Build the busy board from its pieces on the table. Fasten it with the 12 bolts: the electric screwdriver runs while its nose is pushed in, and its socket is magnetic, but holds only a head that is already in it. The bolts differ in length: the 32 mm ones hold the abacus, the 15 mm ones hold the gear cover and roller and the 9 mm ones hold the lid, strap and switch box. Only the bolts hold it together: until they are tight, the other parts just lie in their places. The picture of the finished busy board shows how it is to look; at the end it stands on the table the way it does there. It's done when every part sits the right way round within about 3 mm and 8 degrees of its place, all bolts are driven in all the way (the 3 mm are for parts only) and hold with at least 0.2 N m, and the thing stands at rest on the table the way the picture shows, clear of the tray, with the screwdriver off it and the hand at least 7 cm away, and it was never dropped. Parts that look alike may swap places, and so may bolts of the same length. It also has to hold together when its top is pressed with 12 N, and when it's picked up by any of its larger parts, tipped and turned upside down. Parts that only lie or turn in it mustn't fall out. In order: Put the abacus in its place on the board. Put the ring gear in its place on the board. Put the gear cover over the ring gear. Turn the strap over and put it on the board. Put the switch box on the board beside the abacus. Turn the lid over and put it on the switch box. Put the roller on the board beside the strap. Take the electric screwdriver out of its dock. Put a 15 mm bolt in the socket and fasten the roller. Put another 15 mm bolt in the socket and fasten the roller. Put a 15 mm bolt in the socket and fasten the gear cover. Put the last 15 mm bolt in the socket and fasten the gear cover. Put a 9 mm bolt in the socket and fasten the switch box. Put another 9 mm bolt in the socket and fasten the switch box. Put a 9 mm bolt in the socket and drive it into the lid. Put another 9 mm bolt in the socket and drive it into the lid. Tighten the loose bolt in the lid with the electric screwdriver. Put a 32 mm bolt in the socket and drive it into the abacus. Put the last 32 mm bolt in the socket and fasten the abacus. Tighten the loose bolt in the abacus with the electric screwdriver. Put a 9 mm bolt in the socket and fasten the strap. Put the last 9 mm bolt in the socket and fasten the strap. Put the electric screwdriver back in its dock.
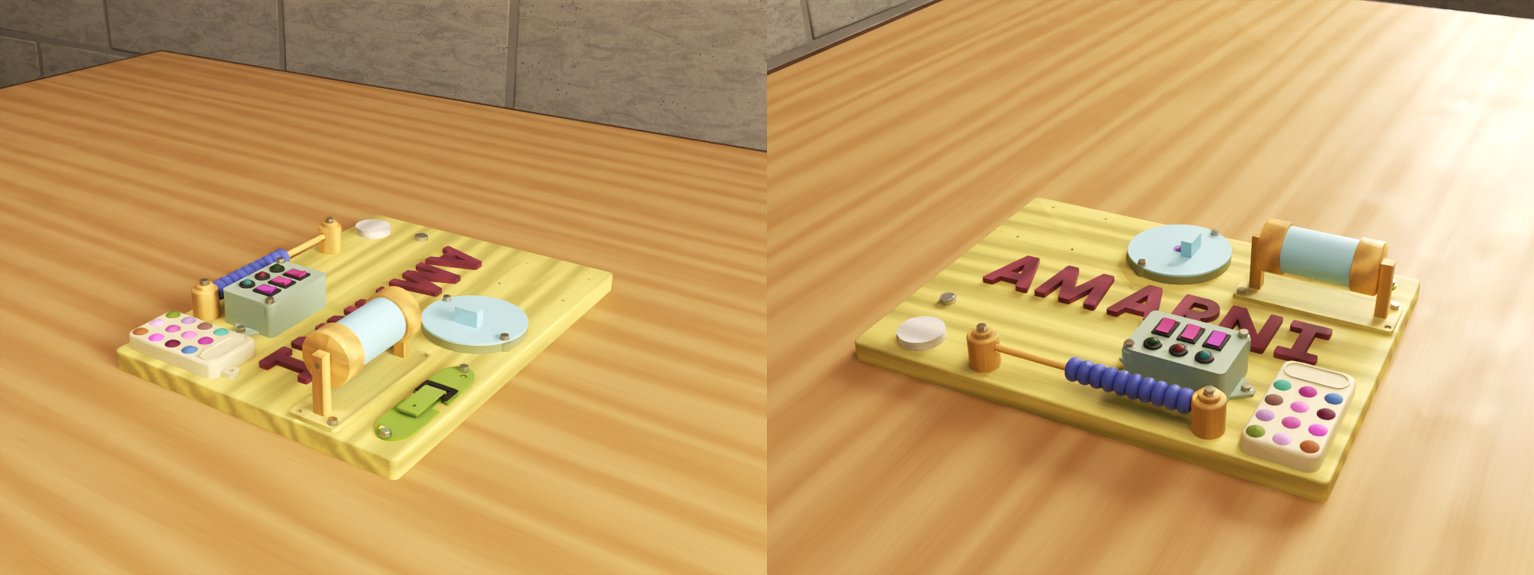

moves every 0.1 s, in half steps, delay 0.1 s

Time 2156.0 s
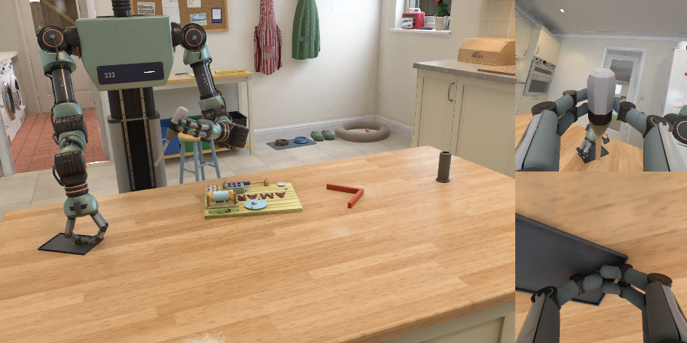C520 R377656534512598487598491520000t500493629i512507630m488506631e342595615 L437583581431463438440482578027t500522644i512477646m488478646e454606692

Rt500503498i500498499m500497498
Lt500469485
Rt500501500i500499501
Rm500499500
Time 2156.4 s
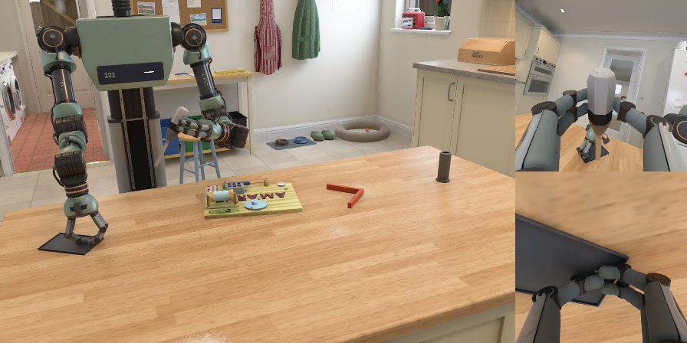C520 R377656534512599487598491520000t500495628i512505629m488504629e342595615 L437583581431463438440482578027t500522644i512477646m488478646e454606692

hold
hold
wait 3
R498500501
R498496501
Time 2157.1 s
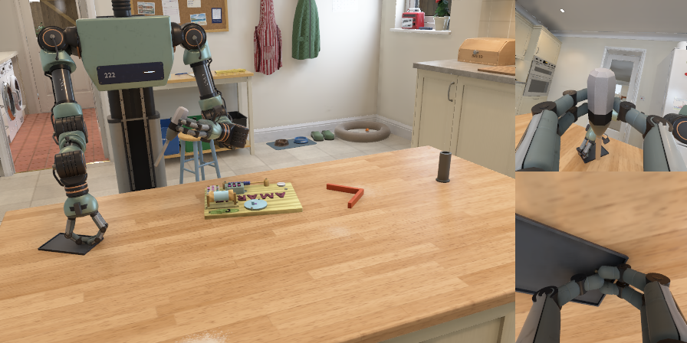C520 R377656534512598487598491520000t500495628i512505629m488504630e342595615 L437583581431463438440482578027t500522644i512477646m488478646e454606692

R498490501
R498480501t500501499
R501470504502504501500
R510466511509516498500
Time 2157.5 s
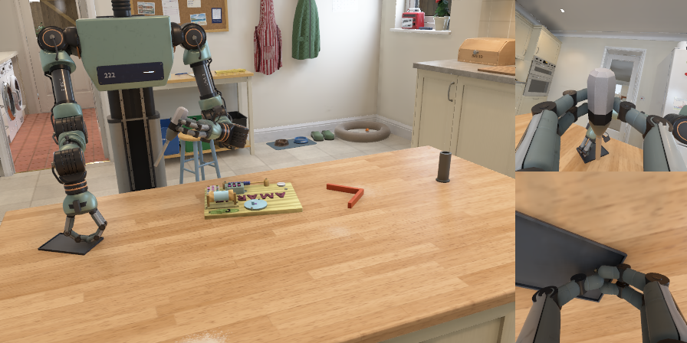C520 R377654534511599487598491520000t500495628i512505630m488504630e342595616 L437583580431463438440482578027t500522644i512477646m488478646e454606692

R518464517519528497500
R524468525528540495500
R527474530534548497500
R529480532536552495500
